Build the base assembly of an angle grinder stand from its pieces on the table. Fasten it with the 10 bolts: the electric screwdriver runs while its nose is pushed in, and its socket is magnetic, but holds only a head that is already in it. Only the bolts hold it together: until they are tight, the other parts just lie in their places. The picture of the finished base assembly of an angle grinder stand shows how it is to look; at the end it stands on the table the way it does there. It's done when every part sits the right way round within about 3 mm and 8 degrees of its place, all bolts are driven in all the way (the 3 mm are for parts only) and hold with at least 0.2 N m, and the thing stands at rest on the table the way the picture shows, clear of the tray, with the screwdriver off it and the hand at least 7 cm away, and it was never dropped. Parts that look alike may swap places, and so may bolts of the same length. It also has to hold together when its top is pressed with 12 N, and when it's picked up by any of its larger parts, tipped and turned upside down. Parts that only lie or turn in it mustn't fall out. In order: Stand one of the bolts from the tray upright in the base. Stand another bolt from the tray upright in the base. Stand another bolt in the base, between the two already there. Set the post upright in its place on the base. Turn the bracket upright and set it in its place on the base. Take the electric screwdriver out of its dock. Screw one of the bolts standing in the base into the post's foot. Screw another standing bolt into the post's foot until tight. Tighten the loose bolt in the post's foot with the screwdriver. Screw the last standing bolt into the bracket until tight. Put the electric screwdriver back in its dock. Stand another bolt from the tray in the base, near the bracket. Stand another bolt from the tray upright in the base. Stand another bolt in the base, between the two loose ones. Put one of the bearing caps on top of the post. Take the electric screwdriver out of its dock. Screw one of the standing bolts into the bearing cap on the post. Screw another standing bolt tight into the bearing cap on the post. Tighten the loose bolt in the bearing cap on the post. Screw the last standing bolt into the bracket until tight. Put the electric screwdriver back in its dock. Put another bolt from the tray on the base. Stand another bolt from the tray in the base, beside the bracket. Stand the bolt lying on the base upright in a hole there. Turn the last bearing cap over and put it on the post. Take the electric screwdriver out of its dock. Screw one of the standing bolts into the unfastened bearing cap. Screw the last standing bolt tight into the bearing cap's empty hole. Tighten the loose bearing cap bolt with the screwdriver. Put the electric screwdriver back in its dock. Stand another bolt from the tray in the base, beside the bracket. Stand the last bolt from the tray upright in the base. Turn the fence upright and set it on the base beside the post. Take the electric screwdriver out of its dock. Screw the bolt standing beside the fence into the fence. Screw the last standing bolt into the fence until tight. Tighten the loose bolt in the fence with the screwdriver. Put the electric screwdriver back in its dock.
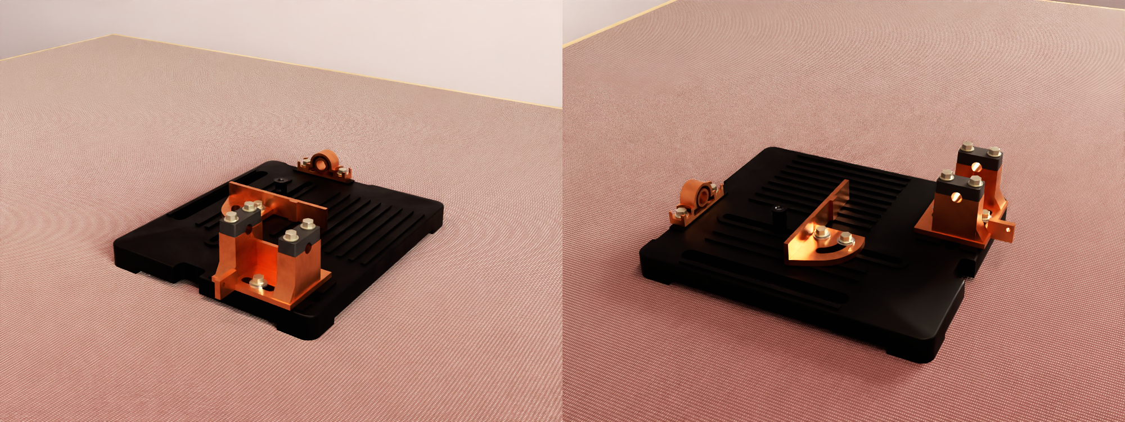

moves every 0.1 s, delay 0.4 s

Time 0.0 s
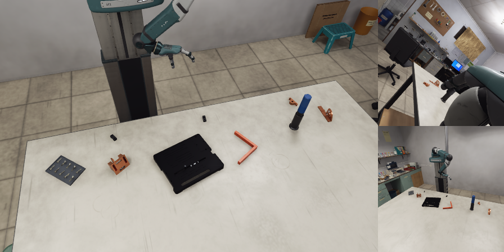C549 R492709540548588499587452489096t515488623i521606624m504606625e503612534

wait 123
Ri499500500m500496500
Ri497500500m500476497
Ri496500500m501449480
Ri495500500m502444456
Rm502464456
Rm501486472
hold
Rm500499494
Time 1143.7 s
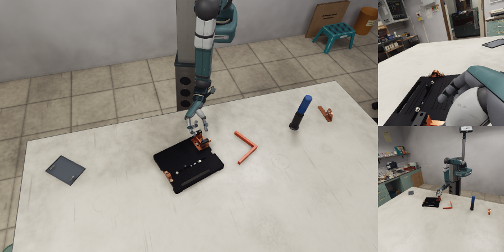C549 R512735447538558428411501454030t515516624i515578625m506544574e517619501

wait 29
Rt507503501i501500499m500500502
Rt531519497i503501495m500504511
Rt550541484i505502487m499512522
Rt547560467i505502483m499528528
Rt520564458i505504486m499534526
Rt501544468m500524515
Rt494523482i502502497m500516507
Rt495508494m500508502
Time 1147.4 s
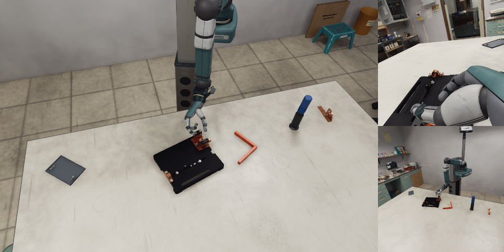C549 R512735447538558428411501454001t564550612i520577613m505554595e517619501

Rt498504497i500500499
Rt498501500
hold
hold
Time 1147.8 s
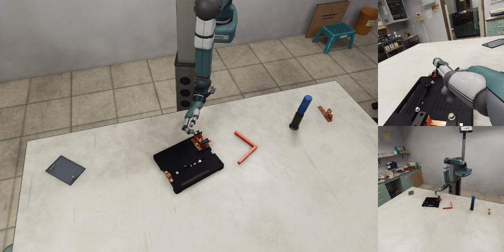C549 R512735447538558428411501454000t567594580i523580605m505582611e517619501

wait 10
R500499500
R500493501
R501486501
R501475501
R502465500
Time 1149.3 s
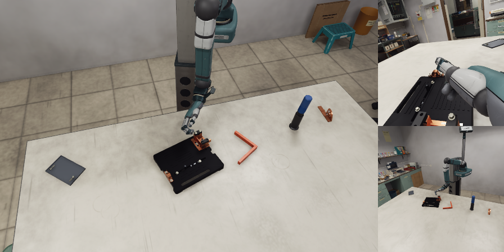C549 R512734447538558428411500454000t565595580i523580605m505584611e517618501

R501455500
R500450500
R500447500
R501448500
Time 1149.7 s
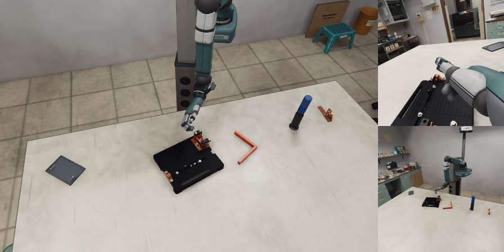C549 R512725447538558428411501454000t565595580i523580605m505584611e518609504

R503451499500499501500
R506457498501497503500
R512468497501495505500
R517479495501492508500
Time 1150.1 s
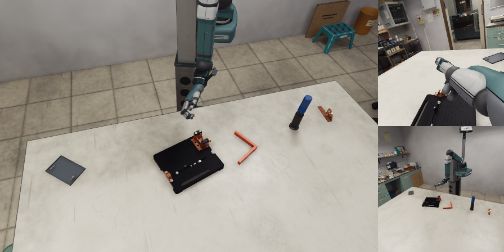C549 R512702447538558428411500454000t565595580i523580605m505584611e521590516

R522490493502490510500
R526495492502488512500
R528498493502487513500
R529498494501487513500
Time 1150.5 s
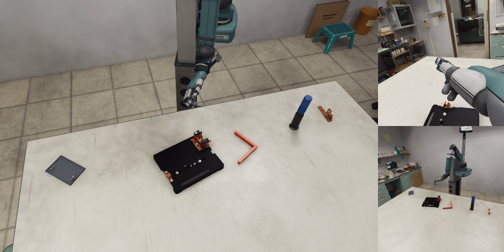C549 R516690446538561431415495448000t565595580i523580605m505584611e526579526

R529499495501487513500
R529500495501487513500
R529500496500487513500
R529500497500487513500
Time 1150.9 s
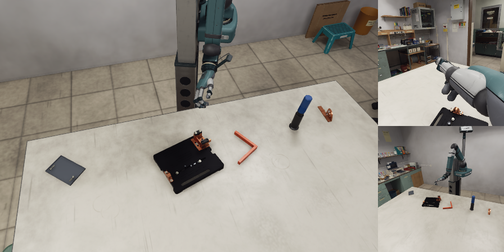C549 R528689443538571440429481432000t565595580i523580605m505584611e531577527

R530499499500487513500
R531499499500487513500
R531500500499487513500
R531500500499487513500
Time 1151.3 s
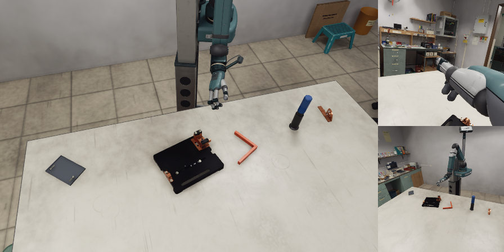C549 R538690442534578447445471422000t565595580i523580605m505584611e535577527

R530499502499487513500
R530498503499487513500
R531499503498487513500
R531499502497487512500
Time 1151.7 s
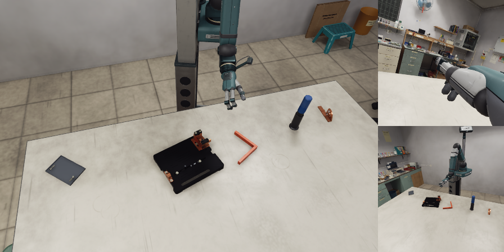C549 R550690442528583452467461414000t565595580i523580605m505584611e540577527

R531500503497487512500
R531500504497487513500
R531500505497487513500
R530500506497487513500
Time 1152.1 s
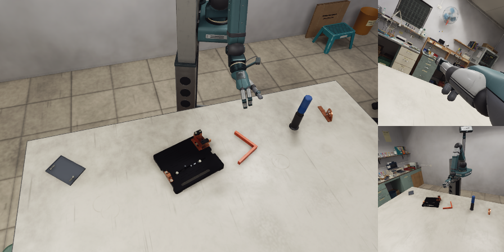C549 R561689443521587454491455411000t565595580i523580605m505584611e545577528

R529500507497487512500
R529500507496487512500
R530500508495487512500
R530500509495487512500
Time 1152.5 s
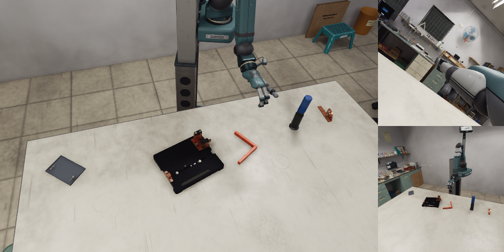C549 R573689445513588454517452414000t565595580i523580605m505584611e550577529

R529500509495487512500
R529500509495487512500
R529500510495487512500
R529501511494487512500
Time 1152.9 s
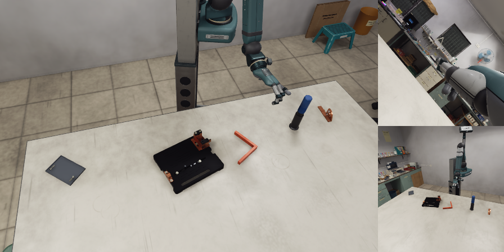C549 R586689448505586449543452423000t565595580i523580605m505584611e555577530

R529500512494487512500
R529500512494487511500
R528500513493487511500
R527501514493487511500
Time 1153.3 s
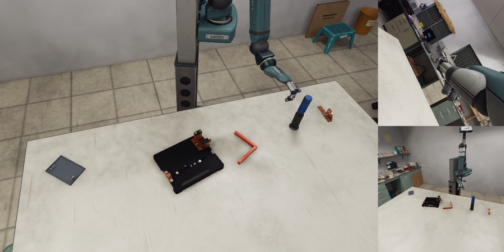C549 R595689451500583444562456435000t565595580i523580605m505584611e560577531

R527500515493487511500
R526500516492488511500
R526501517492488511500
R526502517492488510500
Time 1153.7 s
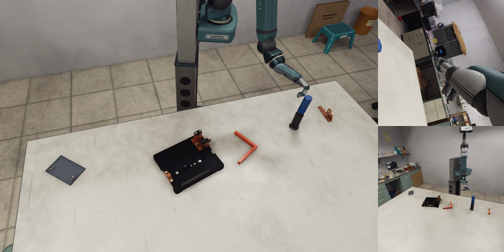C549 R606689456497576436579462452000t565595580i523580605m505584611e565577533

R526501516491488510500
R526501516491488510500
R525502517491488510500
R525502518491488510500
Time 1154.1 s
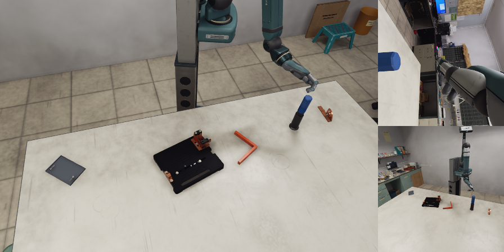C549 R617689462498568427591471471000t565595580i523580605m505584611e569578535

R525502519491488510500
R524502519490488510500
R522504519490489509500
R519509517491490507500
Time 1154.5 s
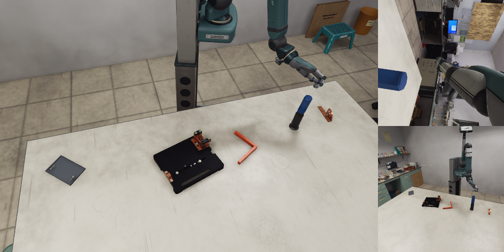C549 R627690468502558419598483490000t565595580i523580605m505584611e574579537

R514518513494492506500
R510528509496495504500
R506539505498497502500
R504547502
